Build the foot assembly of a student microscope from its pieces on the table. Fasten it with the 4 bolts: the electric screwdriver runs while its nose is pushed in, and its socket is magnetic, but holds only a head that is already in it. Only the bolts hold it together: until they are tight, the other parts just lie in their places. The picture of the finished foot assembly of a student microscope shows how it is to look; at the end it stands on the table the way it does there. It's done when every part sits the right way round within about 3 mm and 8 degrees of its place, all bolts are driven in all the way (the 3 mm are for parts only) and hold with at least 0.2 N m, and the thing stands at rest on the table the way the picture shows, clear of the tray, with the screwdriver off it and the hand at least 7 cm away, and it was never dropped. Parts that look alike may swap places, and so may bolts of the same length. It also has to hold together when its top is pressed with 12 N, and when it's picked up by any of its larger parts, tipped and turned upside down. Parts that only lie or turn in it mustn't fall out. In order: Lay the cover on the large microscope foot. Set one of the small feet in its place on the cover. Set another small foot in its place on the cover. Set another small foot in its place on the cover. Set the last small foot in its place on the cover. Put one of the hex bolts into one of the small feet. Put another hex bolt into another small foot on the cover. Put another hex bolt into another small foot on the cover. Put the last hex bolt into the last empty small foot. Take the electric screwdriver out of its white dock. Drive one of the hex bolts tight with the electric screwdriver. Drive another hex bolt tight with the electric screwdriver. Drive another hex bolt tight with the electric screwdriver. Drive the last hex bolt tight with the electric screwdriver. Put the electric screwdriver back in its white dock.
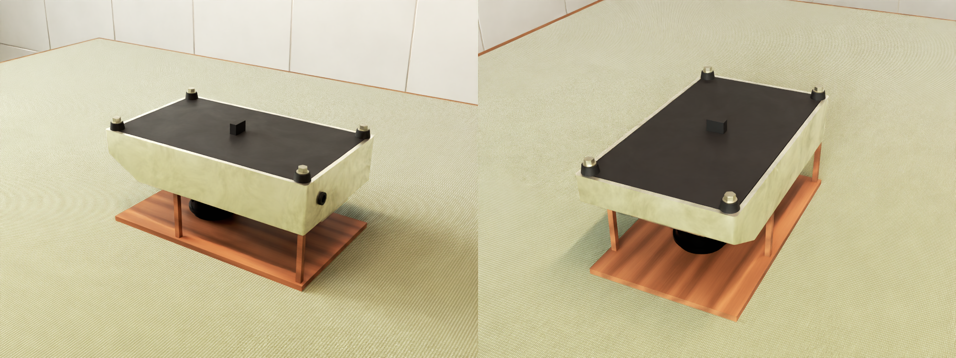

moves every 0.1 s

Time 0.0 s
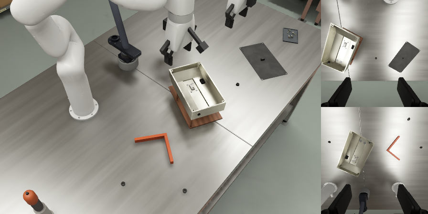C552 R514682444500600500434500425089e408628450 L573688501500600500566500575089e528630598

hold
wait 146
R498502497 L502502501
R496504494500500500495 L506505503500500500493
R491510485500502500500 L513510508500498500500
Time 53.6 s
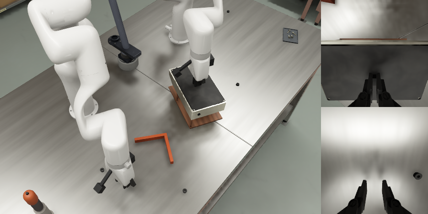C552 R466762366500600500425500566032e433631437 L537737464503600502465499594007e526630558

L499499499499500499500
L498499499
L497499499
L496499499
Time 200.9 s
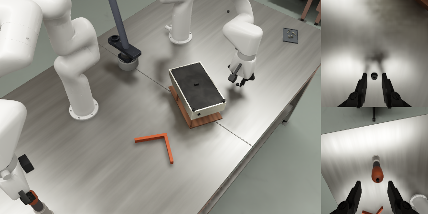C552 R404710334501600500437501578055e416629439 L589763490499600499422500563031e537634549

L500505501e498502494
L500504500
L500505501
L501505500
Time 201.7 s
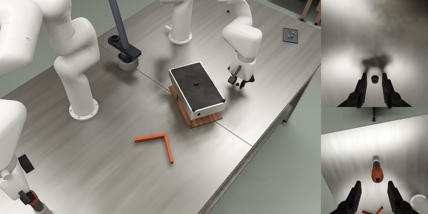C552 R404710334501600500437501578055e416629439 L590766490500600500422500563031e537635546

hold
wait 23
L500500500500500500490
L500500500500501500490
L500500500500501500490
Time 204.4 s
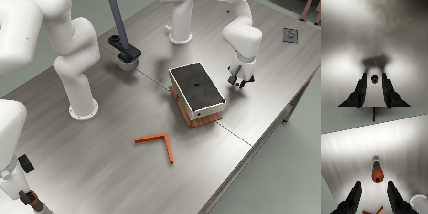C552 R404710334501600500437501578055e416629439 L590766490499600500423500563030e537635546

hold
L500500500500500499483
hold
hold
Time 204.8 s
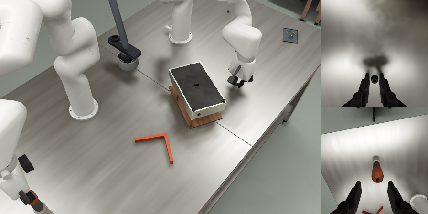C552 R404710334501600500437501578055e416629439 L589766490500600500423500564018e536635546

hold
hold
hold
hold
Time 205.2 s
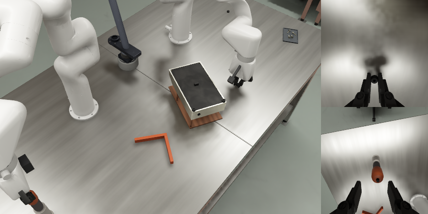C552 R404710334501600500437501578055e416629439 L590766490500600500423501564014e536635546

hold
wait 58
L500496500
L499489501500499501500
L497478500
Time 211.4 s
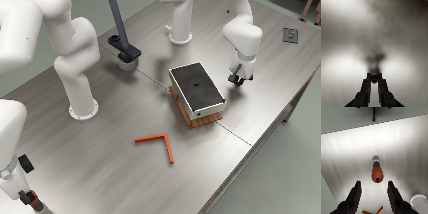C552 R404710334501600500437501578055e416629439 L589763491500600499422500563014e536634548

L492469499500497500500
L483460497500492500500
L476457497501486500500
L471456496501480500500
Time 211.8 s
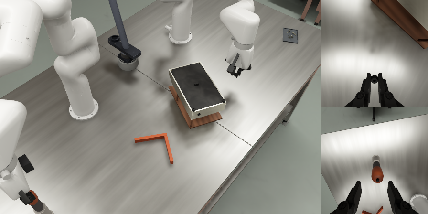C552 R404710334501600500437501578055e416629439 L582746489501600499414501551014e533629563

L466460497501476501500
L460461496500474501500
L456466497501473501500
L453468496501472500500
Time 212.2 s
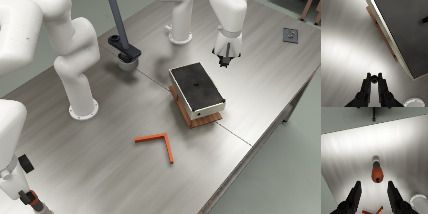C552 R404710334501600500437501578055e416629439 L565731488501600499401501514014e530628579

L452473497501472501500
L448478497500473501500
L445483497500473501500
L442489496501473500500
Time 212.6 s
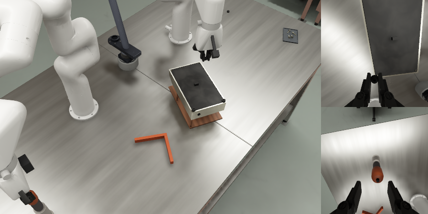C552 R404710334501600500437501578055e416629439 L544722487501600499403500475014e528628588

L444495495501473500500
L443501495500473501500
L447507495499476501500
L453515497500482500500
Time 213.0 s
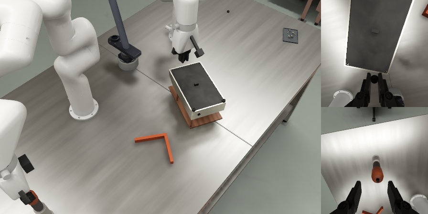C552 R404710334501600500437501578055e416629439 L521723485501600499418500442014e525628587

L460521499500488500500
L475525500500493501500
L488523500499497501500
L497517500
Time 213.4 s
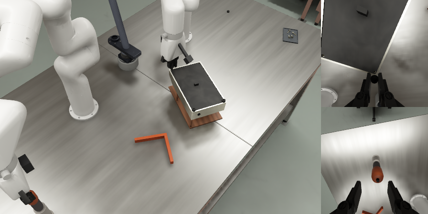C552 R404710334501600500437501578055e416629439 L511733485501600500424500435014e524628582

L499509500
L501503500
hold
hold
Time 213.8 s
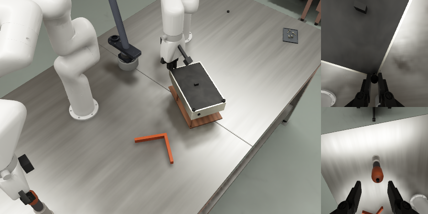C552 R404710334501600500437501578055e416629439 L511734485500600499424500435014e524628581

hold
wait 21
L500501500
L500503500
L499505500
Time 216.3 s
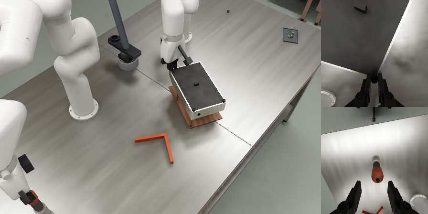C552 R404710334501600500437501578055e416629439 L511735485500600500424500435014e524628581

L499506501
L500505501
L501505500
L501505499
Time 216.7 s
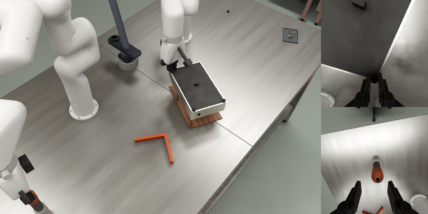C552 R404710334501600500437501578055e416629439 L511737486500600499424500435014e524627580

L500506500
L500500500
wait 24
L500500500500500500514
L500500500500500500512
